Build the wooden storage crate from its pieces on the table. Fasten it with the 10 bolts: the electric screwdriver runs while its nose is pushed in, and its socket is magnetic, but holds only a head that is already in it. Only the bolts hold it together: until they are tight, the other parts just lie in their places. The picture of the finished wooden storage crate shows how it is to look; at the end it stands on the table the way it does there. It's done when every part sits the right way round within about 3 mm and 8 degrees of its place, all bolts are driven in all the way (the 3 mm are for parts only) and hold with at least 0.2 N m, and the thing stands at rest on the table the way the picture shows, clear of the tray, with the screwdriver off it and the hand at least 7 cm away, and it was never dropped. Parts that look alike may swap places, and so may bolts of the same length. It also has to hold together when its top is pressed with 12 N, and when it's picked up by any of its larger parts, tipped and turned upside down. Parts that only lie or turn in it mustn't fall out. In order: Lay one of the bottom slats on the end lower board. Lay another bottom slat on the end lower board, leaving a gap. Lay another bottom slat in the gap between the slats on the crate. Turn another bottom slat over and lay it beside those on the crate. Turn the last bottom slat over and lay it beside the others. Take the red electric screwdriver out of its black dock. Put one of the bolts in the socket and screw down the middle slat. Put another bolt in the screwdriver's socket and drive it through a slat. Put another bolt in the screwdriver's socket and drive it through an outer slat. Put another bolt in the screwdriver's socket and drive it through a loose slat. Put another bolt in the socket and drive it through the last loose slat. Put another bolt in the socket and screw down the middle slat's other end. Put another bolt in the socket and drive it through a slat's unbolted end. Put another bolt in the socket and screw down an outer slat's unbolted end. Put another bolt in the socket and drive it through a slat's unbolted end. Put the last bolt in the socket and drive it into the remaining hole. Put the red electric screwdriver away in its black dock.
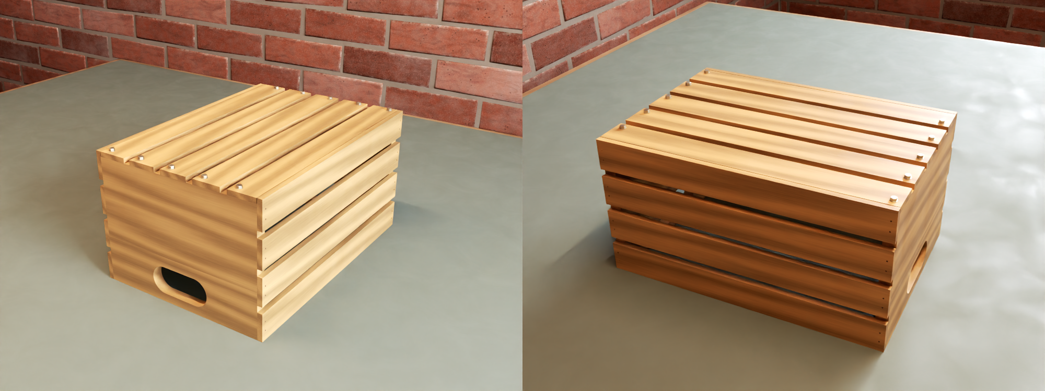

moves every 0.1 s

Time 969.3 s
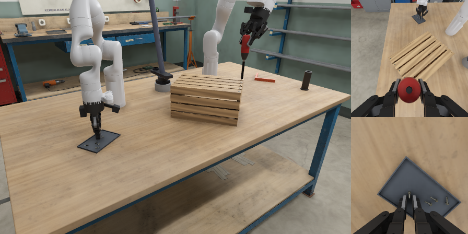C526 R419629475501600499522499403011e408476502 L576550543454583469444500583037e584462638

hold
hold
hold
hold
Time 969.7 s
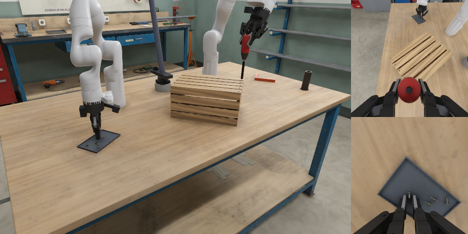C526 R419629475501600499522499403011e408476502 L576550543454583469444500583037e584462638

L501506500
hold
hold
hold
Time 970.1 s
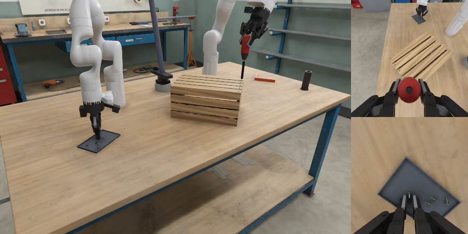C526 R419629475501600499522499403011e408476502 L576550543454583469444500583037e584462638

hold
hold
hold
hold
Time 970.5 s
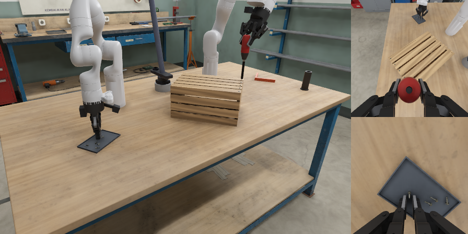C526 R419629475501600499522499403011e408476502 L576550543454583469444500583037e584462638

hold
hold
hold
hold
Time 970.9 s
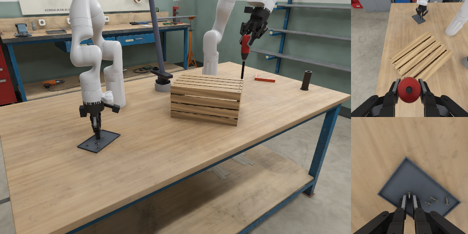C526 R419629475501600499522499403011e408476502 L576550543454583469444500583037e584462638

hold
hold
hold
hold
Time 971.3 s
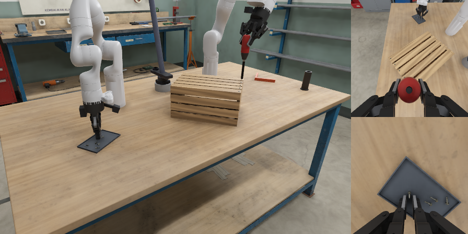C526 R419629475501600499522499403011e408476502 L576550543454583469444500583037e584462638

hold
hold
L500507501
hold
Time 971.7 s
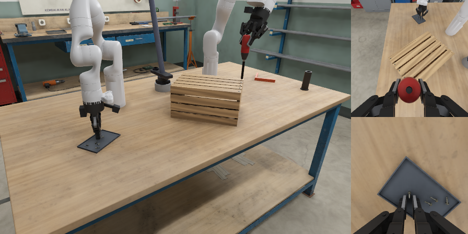C526 R419629475501600499522499403011e408476502 L576550543454583469444500583037e584462638

hold
hold
hold
hold
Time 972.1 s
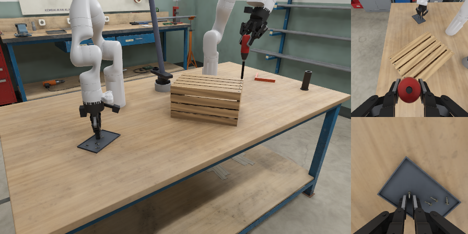C526 R419629475501600499522499403011e408476502 L576550543454583469444500583037e584462638

hold
hold
L501506500
hold
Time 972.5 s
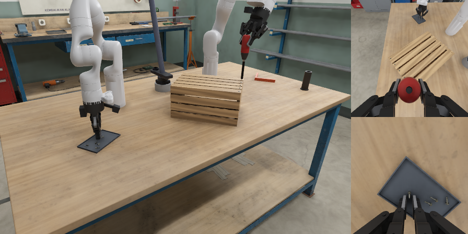C526 R419629475501600499522499403011e408476502 L576550543454583469444500583037e584462638

hold
hold
hold
hold
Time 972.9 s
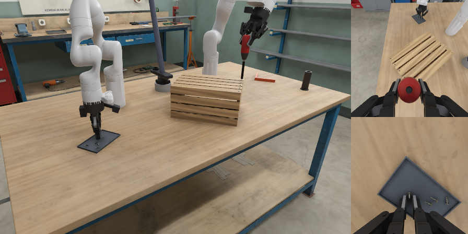C526 R419629475501600499522499403011e408476502 L576550543454583469444500583037e584462638

hold
hold
hold
hold
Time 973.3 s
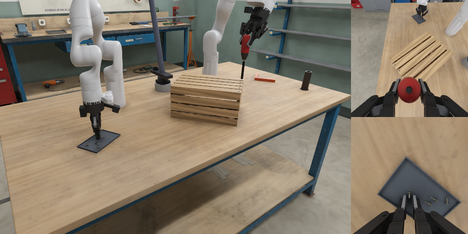C526 R419629475501600499522499403011e408476502 L576550543454583469444500583037e584462638

hold
hold
hold
hold
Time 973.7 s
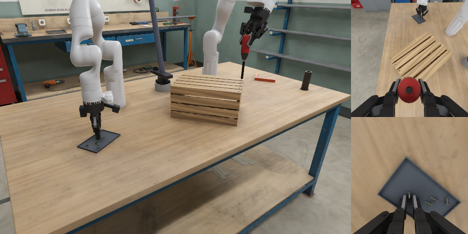C526 R419629475501600499522499403011e408476502 L576550543454583469444500583037e584462638

hold
hold
hold
hold
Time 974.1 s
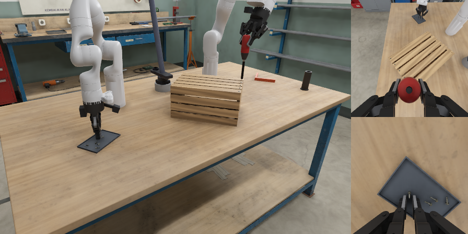C526 R419629475501600499522499403011e408476502 L576550543454583469444500583037e584462638

hold
hold
hold
hold
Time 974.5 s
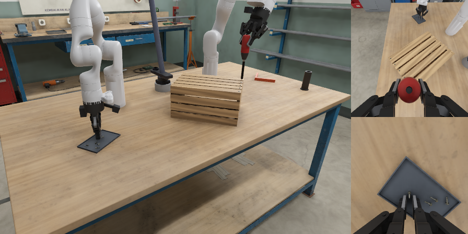C526 R419629475501600499522499403011e408476502 L576550543454584469444500583037e584462638

hold
R500500500500500500489
hold
hold
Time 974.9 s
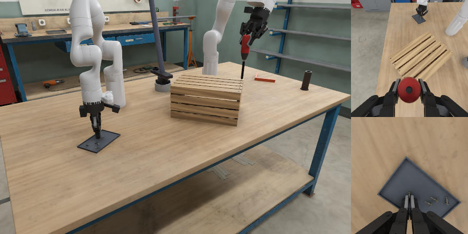C526 R419629475501600499522499403002e408476502 L576550543454583469444500583037e584462638

hold
hold
hold
hold
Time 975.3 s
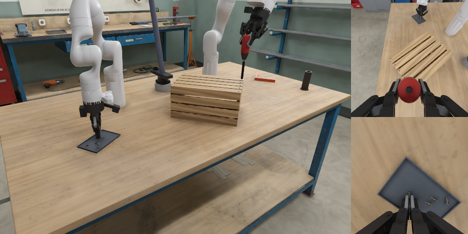C526 R419629475501600499522499403002e408476502 L576550543454583469444500583037e584462638

hold
hold
hold
hold
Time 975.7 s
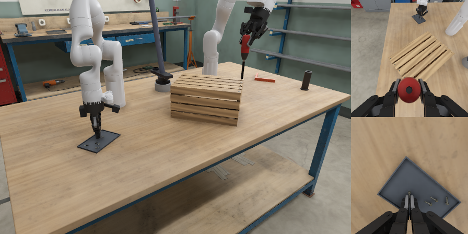C526 R419629475501600499522499403002e408476502 L576550543454583469444500583037e584462638

hold
hold
hold
hold
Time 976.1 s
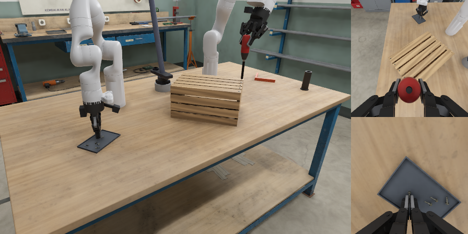C526 R419629475501600499522499403002e408476502 L576550543454583469444500583037e584462638

hold
hold
hold
hold
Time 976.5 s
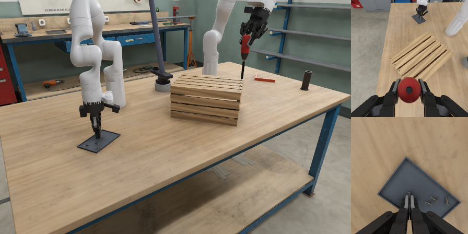C526 R419629475501600499522499403002e408476502 L576550543454583469444500583037e584462638

hold
hold
hold
hold
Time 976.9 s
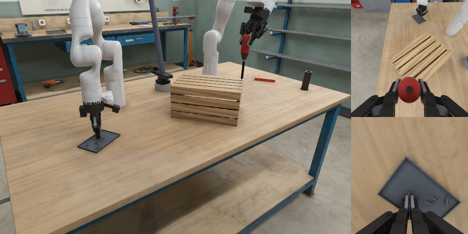C526 R419629475501600499522499403002e408476502 L576550543454583469444500583037e584462638

hold
hold
hold
hold
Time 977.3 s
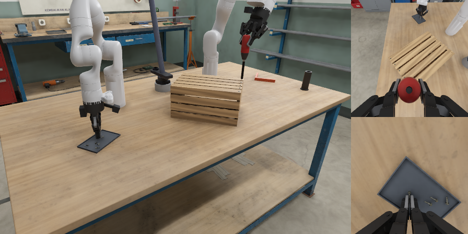C526 R419629475501600499522499403002e408476502 L576550543454583469444500583037e584462638

hold
hold
hold
hold
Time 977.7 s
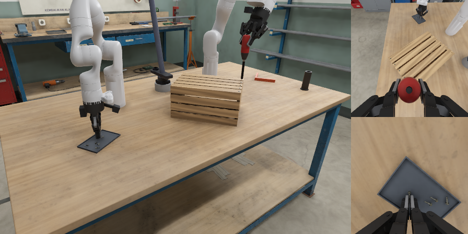C526 R419629475501600499522499403002e408476502 L576550543454583469444500583037e584462638

hold
hold
hold
L501507501
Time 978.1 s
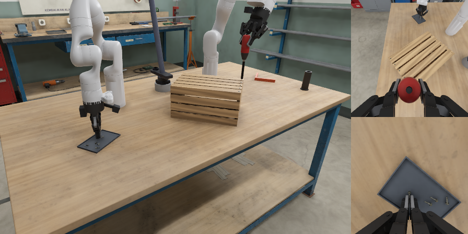C526 R419629475501600499522499403002e408476502 L576550543454583469444500583037e584462638

hold
hold
hold
hold
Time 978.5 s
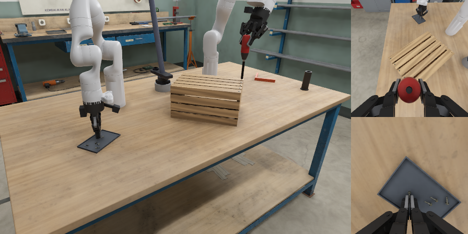C526 R419629475501600499522499403002e408476502 L576550543454583469444500583037e584462638

hold
hold
hold
hold
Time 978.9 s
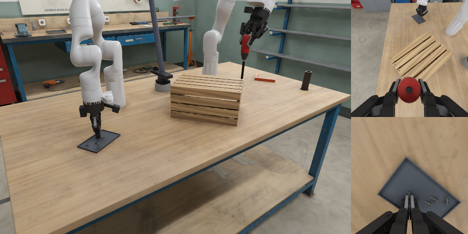C526 R419629475501600499522499403002e408476502 L576550543454583469444500583037e584462638

hold
L500506500
hold
hold
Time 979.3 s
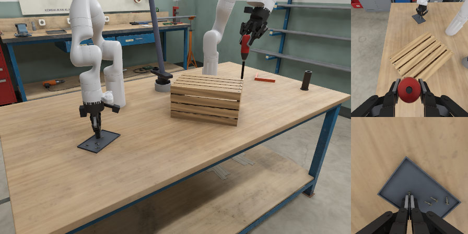C526 R419629475501600499522499403002e408476502 L576550543454584469444500583037e584462638

L501506501
hold
hold
hold
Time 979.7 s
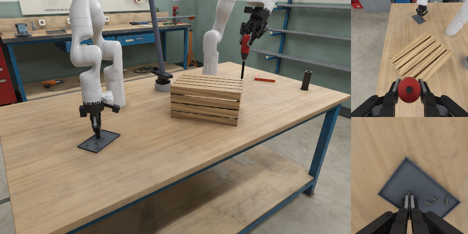C526 R419629475501600499522499403002e408476502 L576550543454583469444500583037e584462638

hold
hold
hold
hold
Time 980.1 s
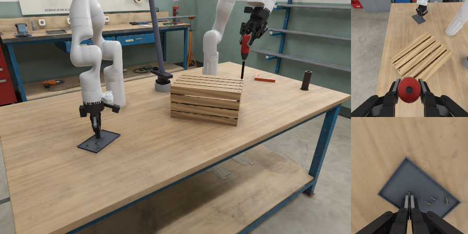C526 R419629475501600499522499403002e408476502 L576550543454583469444500583037e584462638

hold
hold
hold
hold
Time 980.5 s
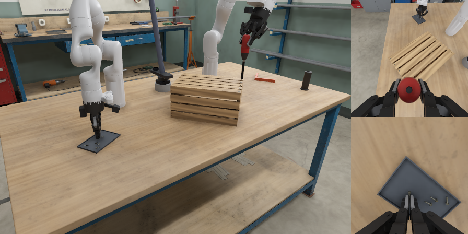C526 R419629475501600499522499403002e408476502 L576550543454583469444500583037e584462638

hold
hold
hold
hold
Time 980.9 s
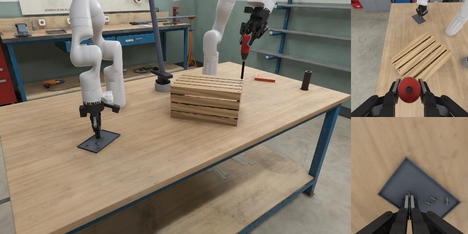C526 R419629475501600499522499403002e408476502 L576550543454583469444500583037e584462638

hold
hold
hold
hold
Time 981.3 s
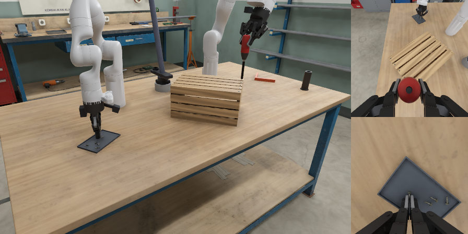C526 R419629475501600499522499403002e408476502 L576550543454583469444500583037e584462638

hold
L501504500
L501500501
L501497501
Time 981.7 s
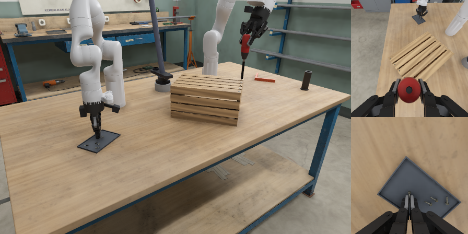C526 R419629475501600499522499403002e408476502 L576549543454583469444500583037e584462638

L501497501
L501498500
hold
L500498500
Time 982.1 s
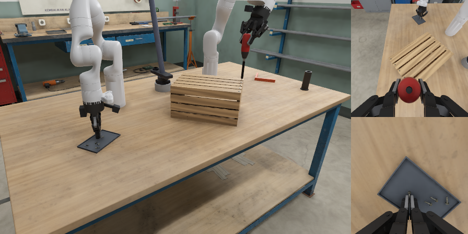C526 R419629475501600499522499403002e408476502 L576549543454583469444500583037e584462638

hold
hold
hold
hold
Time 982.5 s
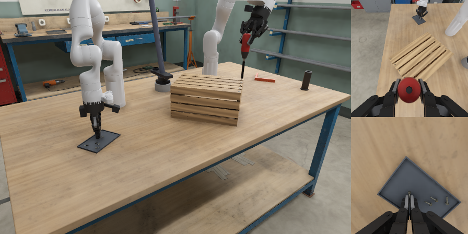C526 R419629475501600499522499403002e408476502 L576549543454583469444500583037e584462638

hold
hold
hold
hold
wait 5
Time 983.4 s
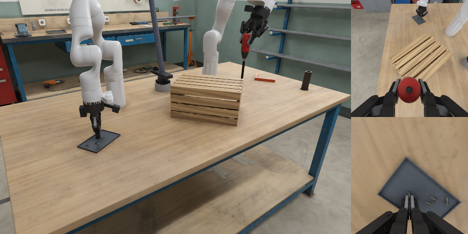C526 R419629475501600499522499403002e408476502 L576549543454583469444500583037e584462638

hold
hold
hold
hold
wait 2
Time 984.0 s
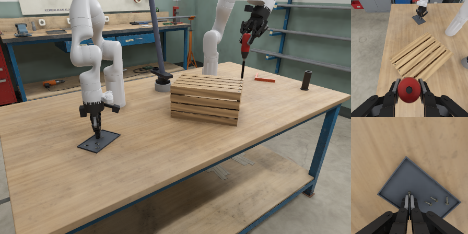C526 R419629475501600499522499403002e408476502 L576549543454583469444500583037e584462638

L500499500501500499500
hold
hold
hold
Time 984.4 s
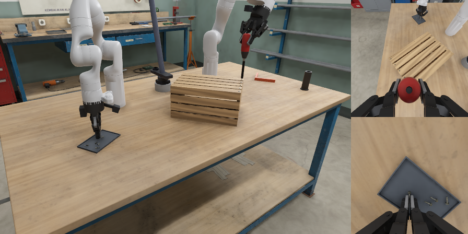C526 R419629475501600499522499403002e408476502 L576549543454584469444500583037e584462638

L500499500
hold
hold
hold
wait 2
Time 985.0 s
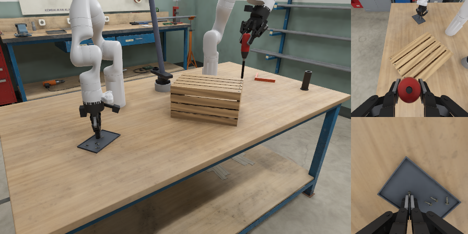C526 R419629475501600499522499403002e408476502 L576549543455584469444500583037e584462638

L500500500500500500500
hold
hold
hold
L500500500
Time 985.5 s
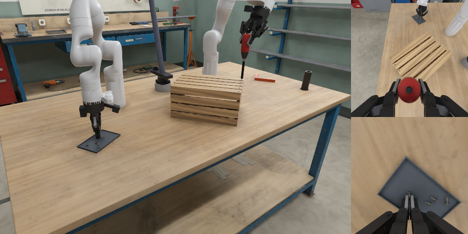C526 R419629475501600499522499403002e408476502 L576549543455584469444500583037e584462638

L500504500
L500507500
hold
L501505501
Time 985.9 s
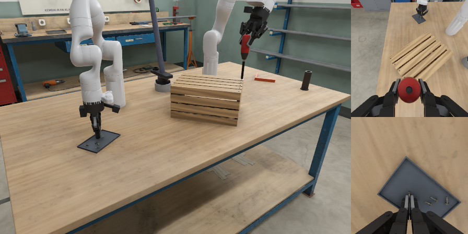C526 R419629475501600499522499403002e408476502 L576550543455584469444500583037e584462638

hold
hold
hold
hold
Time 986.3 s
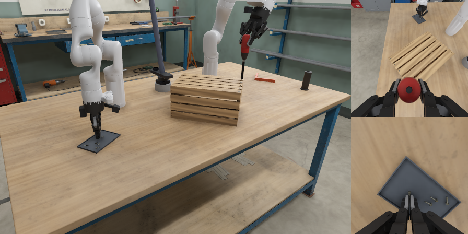C526 R419629475501600499522499403002e408476502 L576550543455584469444500583037e584462638

Le498500497
L500506500
hold
L500505500
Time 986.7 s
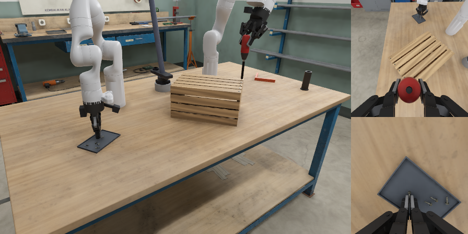C526 R419629475501600499522499403002e408476502 L576550543455584469444500583037e583462637

hold
hold
L500506500
hold
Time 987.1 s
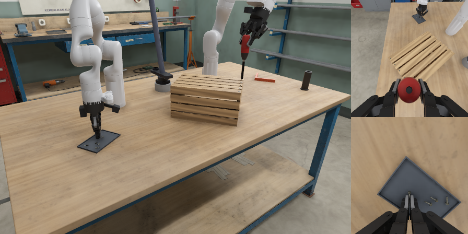C526 R419629475501600499522499403002e408476502 L576550543455584469444500583037e583462637

hold
hold
hold
hold
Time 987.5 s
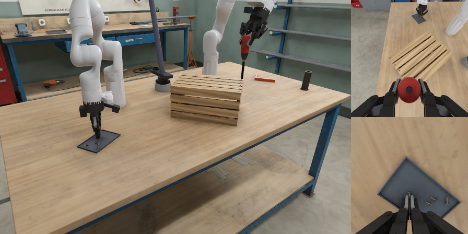C526 R419629475501600499522499403002e408476502 L576550543455584469444500583037e583462637

hold
hold
hold
L501506501
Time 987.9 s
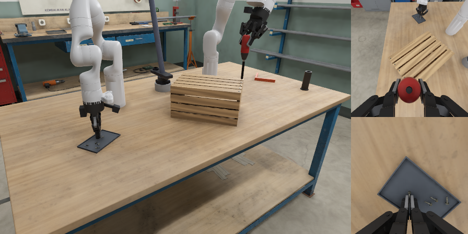C526 R419629475501600499522499403002e408476502 L576550543455584469444500583037e583462637

hold
hold
L500506500
hold
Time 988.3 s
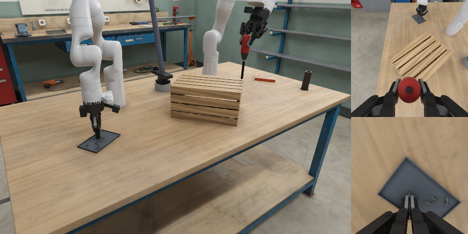C526 R419629475501600499522499403002e408476502 L576550543454584469444500583037e583462637

hold
hold
hold
hold
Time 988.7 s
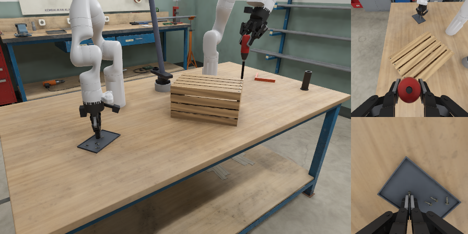C526 R419629475501600499522499403002e408476502 L576550543455584469444500583037e583462637

hold
hold
hold
hold
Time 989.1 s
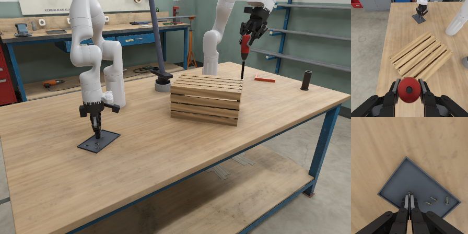C526 R419629475501600499522499403002e408476502 L576550543455584469444500583037e583462637

hold
hold
hold
hold
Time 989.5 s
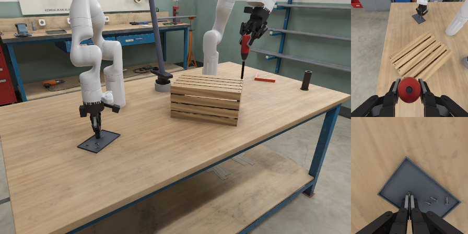C526 R419629475501600499522499403002e408476502 L576550543455584469444500583037e583462637

hold
hold
hold
hold
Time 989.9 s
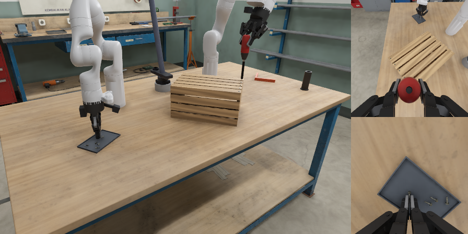C526 R419629475501600499522499403002e408476502 L576550543455584469444500583037e583462637

hold
hold
hold
L501502500
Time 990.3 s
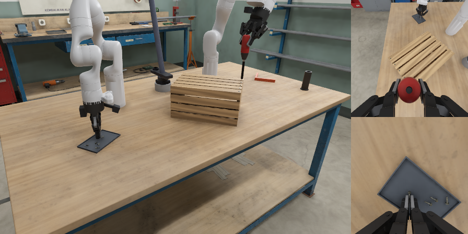C526 R419629475501600499522499403002e408476502 L576550543455584469444500583037e583462637

L501498500
L501497500
L500498500
hold
